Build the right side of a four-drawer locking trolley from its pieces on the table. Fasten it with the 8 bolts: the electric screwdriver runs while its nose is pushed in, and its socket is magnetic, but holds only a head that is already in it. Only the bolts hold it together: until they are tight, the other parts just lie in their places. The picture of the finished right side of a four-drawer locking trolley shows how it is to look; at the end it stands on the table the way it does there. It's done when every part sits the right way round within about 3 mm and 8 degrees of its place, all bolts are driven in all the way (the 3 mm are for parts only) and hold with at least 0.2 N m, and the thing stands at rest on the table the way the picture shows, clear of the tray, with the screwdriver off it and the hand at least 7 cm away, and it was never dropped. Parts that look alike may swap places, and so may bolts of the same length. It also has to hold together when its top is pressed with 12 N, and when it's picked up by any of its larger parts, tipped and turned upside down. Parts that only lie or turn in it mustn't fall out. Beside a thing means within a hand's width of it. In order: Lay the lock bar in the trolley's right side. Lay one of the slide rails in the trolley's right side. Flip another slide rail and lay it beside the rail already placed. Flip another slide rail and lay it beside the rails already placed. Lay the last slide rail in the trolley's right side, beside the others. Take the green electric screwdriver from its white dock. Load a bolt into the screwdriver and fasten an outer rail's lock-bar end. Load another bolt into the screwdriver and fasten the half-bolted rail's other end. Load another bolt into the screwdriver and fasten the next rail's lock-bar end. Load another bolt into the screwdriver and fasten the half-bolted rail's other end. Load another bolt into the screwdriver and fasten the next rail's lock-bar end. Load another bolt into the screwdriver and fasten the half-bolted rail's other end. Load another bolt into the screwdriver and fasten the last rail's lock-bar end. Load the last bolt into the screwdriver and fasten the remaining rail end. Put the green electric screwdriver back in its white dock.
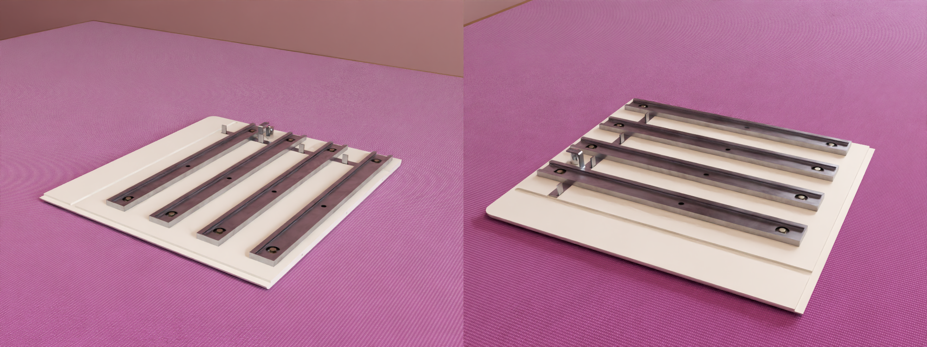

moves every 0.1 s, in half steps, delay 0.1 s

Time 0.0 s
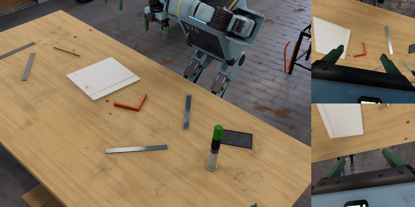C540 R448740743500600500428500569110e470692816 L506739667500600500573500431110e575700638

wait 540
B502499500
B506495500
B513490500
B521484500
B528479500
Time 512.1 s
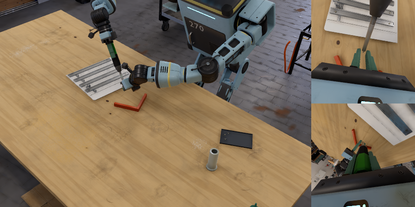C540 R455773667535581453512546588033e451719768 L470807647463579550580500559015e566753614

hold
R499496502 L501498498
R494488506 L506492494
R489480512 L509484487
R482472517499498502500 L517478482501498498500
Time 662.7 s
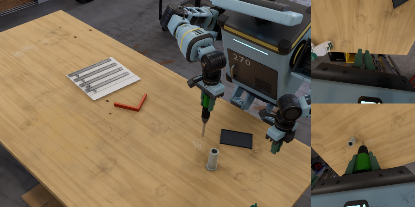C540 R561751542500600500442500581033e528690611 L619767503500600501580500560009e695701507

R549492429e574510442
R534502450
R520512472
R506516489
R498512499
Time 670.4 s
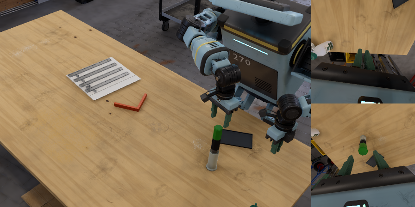C540 R569755530500600501442500581059e540695601 L619767503500600501580500560009e695700507

hold
hold
hold
hold
hold
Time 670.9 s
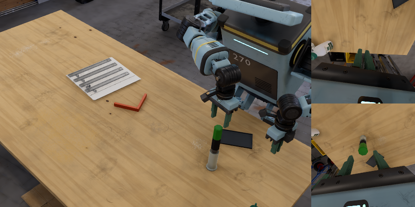C540 R569755530500600501442500581059e540695601 L619767503500600501580500560009e695700507

done
